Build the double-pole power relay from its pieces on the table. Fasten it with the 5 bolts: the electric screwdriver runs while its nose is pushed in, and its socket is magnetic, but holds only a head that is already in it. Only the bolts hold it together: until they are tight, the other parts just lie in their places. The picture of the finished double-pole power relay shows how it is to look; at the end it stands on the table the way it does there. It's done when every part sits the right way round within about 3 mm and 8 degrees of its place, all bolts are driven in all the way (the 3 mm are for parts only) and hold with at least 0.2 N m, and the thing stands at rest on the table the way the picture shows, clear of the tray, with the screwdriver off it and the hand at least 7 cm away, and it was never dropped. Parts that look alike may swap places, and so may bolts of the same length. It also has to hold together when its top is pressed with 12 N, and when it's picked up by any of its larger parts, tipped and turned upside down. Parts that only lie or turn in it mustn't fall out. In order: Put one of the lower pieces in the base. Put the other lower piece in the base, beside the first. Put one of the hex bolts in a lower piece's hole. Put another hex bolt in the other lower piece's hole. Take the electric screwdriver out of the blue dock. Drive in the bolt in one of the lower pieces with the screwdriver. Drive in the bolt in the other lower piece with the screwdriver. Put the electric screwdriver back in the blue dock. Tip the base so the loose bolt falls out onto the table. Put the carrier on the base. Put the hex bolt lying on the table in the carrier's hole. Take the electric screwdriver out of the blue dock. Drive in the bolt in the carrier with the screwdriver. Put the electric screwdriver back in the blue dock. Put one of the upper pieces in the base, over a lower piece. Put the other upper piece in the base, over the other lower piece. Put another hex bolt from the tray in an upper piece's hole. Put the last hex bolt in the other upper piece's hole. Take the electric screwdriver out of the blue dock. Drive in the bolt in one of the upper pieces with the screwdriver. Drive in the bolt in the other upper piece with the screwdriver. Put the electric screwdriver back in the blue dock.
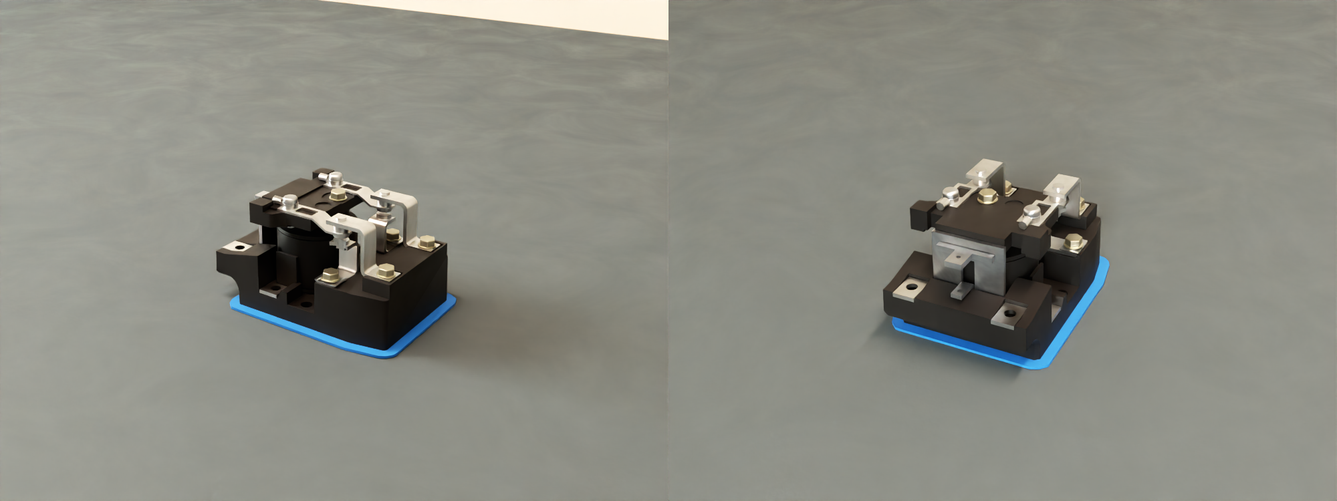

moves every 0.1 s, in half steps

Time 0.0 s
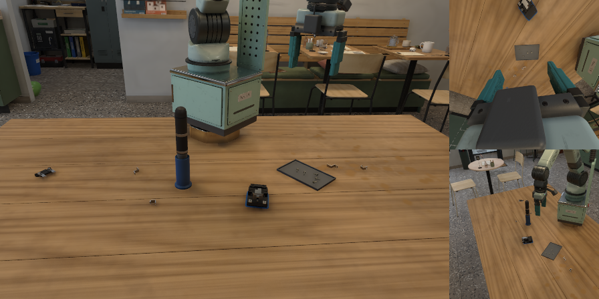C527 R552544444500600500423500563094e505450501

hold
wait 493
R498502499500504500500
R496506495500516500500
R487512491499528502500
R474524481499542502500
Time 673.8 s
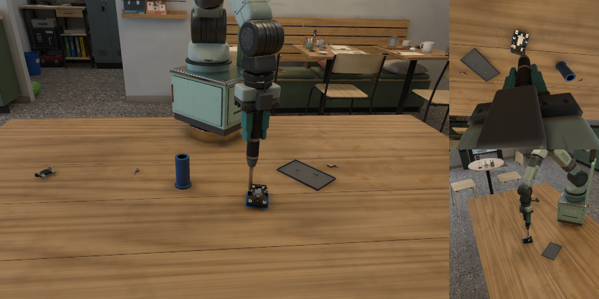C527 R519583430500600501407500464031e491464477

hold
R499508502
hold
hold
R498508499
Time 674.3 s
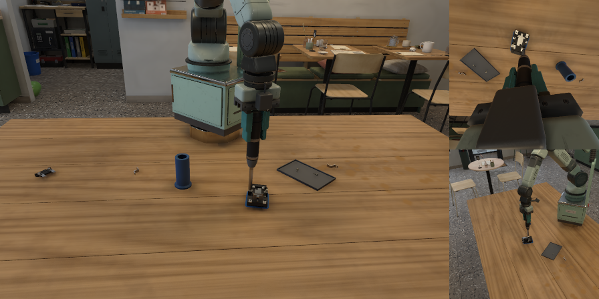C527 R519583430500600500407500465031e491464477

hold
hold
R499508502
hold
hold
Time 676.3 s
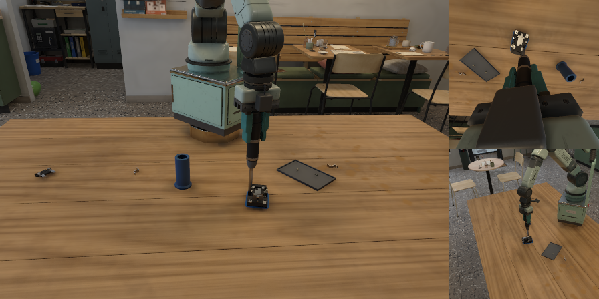C527 R519584430500600501407501465030e493464477

hold
hold
hold
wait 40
R500504500
R500498500
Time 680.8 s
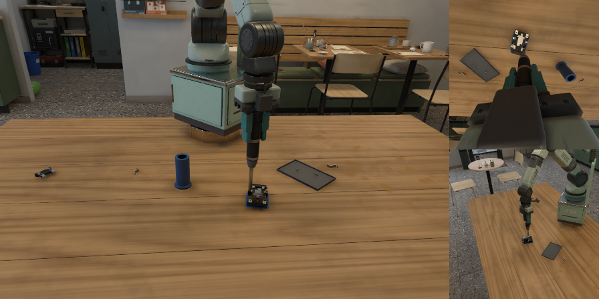C527 R519584430500600501406500465030e493464477

R499496502
hold
R490500501499500497500
R478502502498500487500
R467502502496500477500
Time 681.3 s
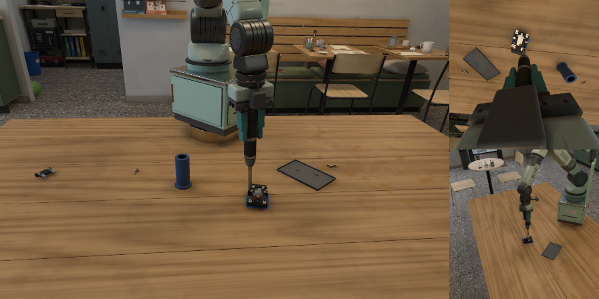C527 R516583430508600500407507464030e489463478

R463504505496500475500
R460506506495500472500
R460508506496500470500
R464510503497502473500
R467510502496502475500
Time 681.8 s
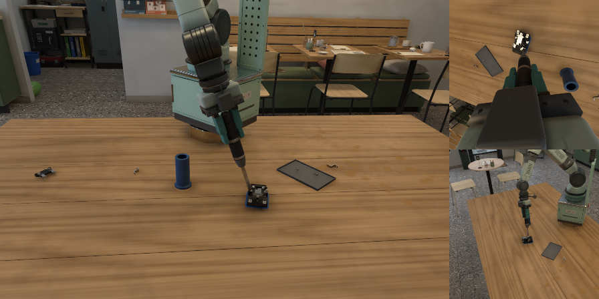C527 R506585431535594496412531464030e462467479

R477508501496500482500
R488502500
R498496499
R497490501
R494484499
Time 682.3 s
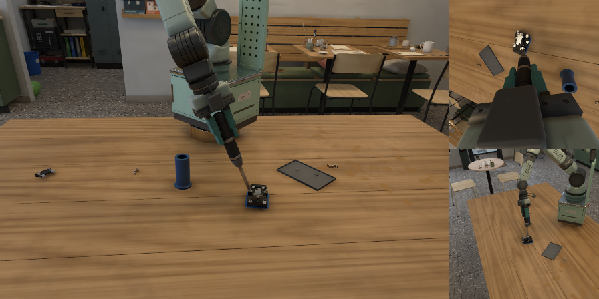C527 R503585432540592495414536464030e453469481

R492478502
R499470502501500503500
R512462500502502505500
R535460494502502513500
R557466488504500523500
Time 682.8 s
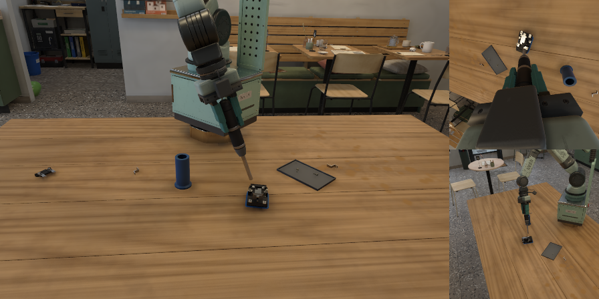C527 R507576431533594496411529465030e460463484

R574474486504500530500
R581484485504500534500
R580490487504500534500
R568496489502500529500
R552502492502500522500
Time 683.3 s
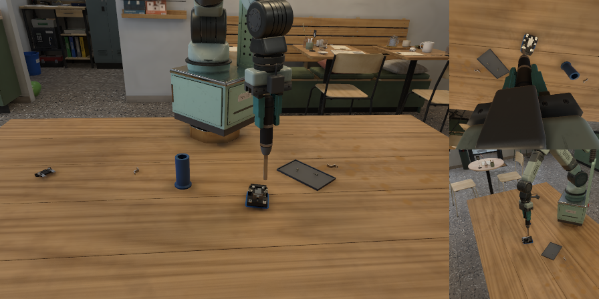C527 R527574428504600500406504465030e491461481

R530512496502500513500
R515514497501498507500
R505508498
R500502500
hold
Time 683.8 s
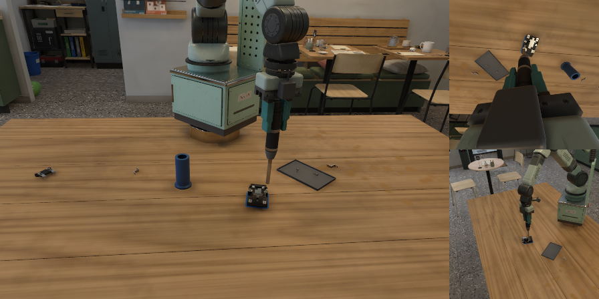C527 R530576428500600500406500465030e497463479

R500500500
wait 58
R500498500500502500500
R501502503500512500500
R502506505500522500500
R502506505500528500500
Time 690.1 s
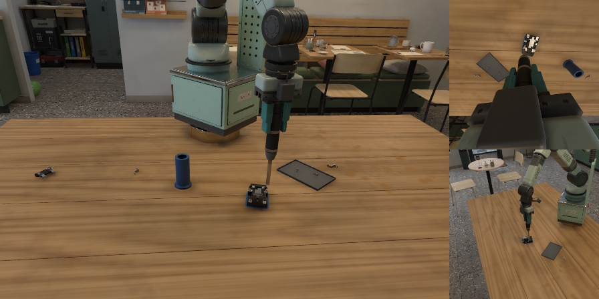C527 R530577428500600500405500470030e498463479

R501506503500532500500
R500506500500532500500
R500506500500532500500
R500506500500532500500
R500506500500530500500
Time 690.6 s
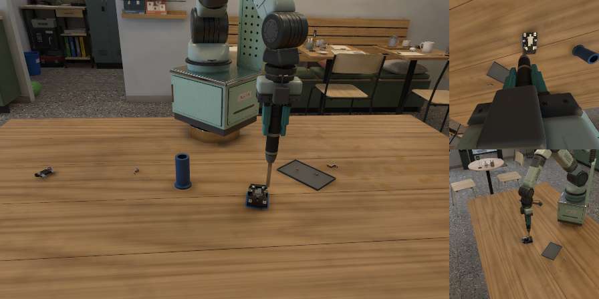C527 R530579428500600500400500502030e501464479

R500504500500520500500
R499504502500508500500
hold
R500500500
R501498498
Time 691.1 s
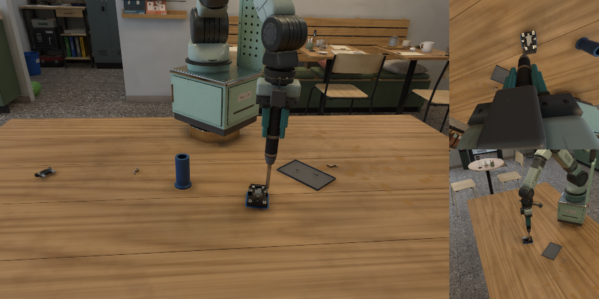C527 R530581429500600500401500511030e502464479

R501500498
hold
hold
R498498499
hold
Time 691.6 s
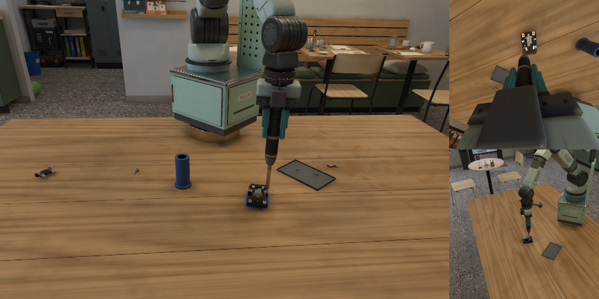C527 R530581428500600500401500511030e502464479

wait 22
R502500501
R502502501
R500502500
R500502500
R500502500
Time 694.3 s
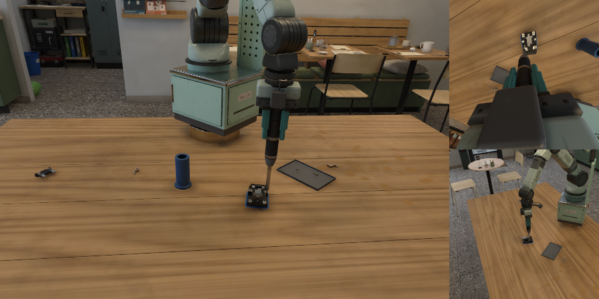C527 R530582428500600500401500511030e502465478

R500502500
hold
R500500500
hold
R497500501
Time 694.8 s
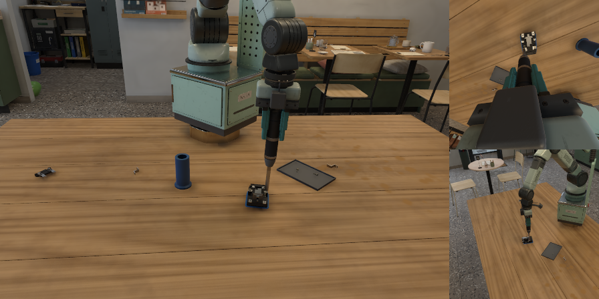C527 R530582428499600500401499511030e502465478

hold
hold
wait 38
R500502500
R500506500
R500508500
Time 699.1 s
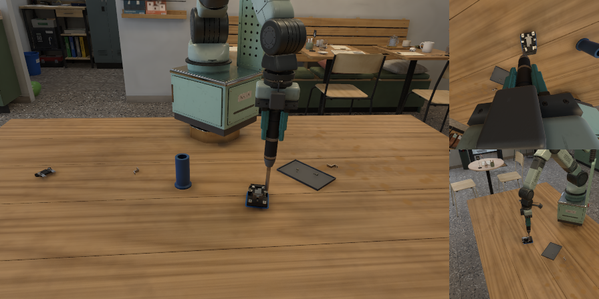C527 R529582428500600500401500511030e502465478

hold
R500506500
hold
R500508500
hold
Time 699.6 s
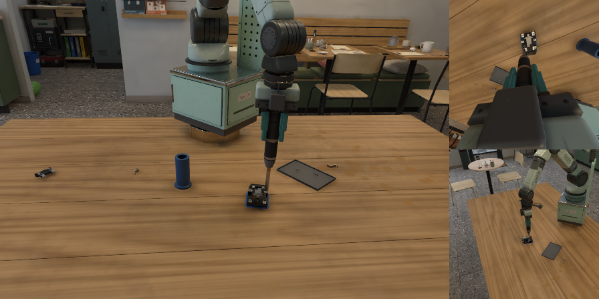C527 R529583428500600500401500511030e502465478

R500508500
hold
R499508502
hold
R500508500
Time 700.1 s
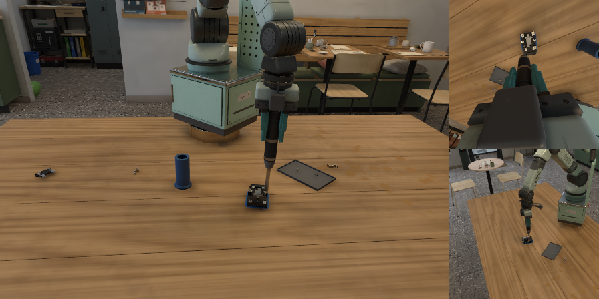C527 R529583428500600500401500511030e502465478

R500508500
hold
hold
R500508500
hold
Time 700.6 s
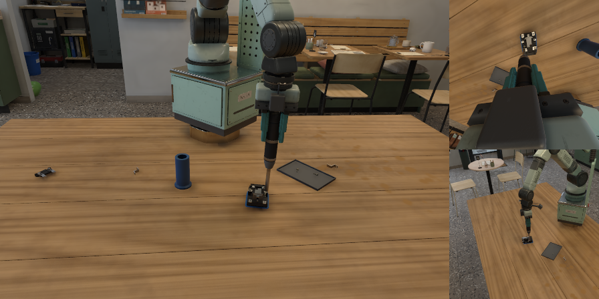C527 R529583428499600500401499511030e502466478

R499508502
R499510502
hold
R500508500
hold
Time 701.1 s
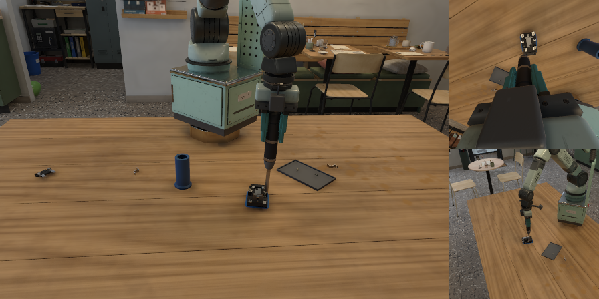C527 R529584428500600500401500511030e502466477

hold
hold
R499510502
hold
hold
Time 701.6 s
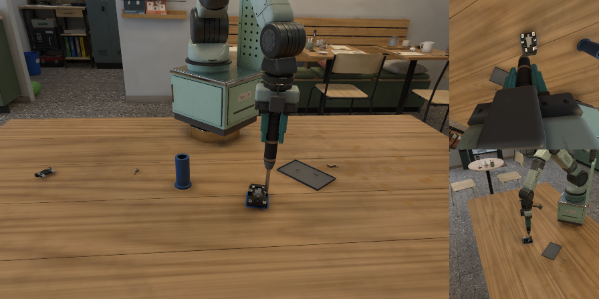C527 R529584428500600500401500511030e502466477

R500508500
hold
hold
R500510500
hold
